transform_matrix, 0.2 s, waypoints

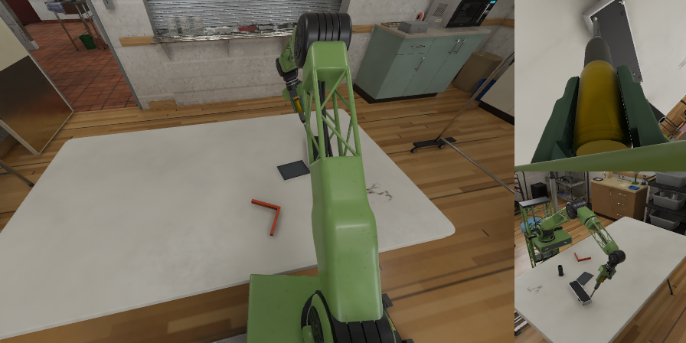R 972 -4 182, -30 -38 -88, -20 -87 45, 34. Base. Head 2 48. Camera 19 198 746, 67 2 -74, 3 -100 0
matrix: 0.933 -0.204 -0.296 0.972 -0.312 -0.870 -0.381 -0.004 -0.180 0.448 -0.876 0.182; gripper: 0.034
base: 0.000 0.000 0.000
head: 0.034 0.836

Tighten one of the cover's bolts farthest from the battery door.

matrix: 0.940 -0.220 -0.260 0.967 -0.293 -0.913 -0.286 -0.017 -0.174 0.345 -0.922 0.205; gripper: 0.026
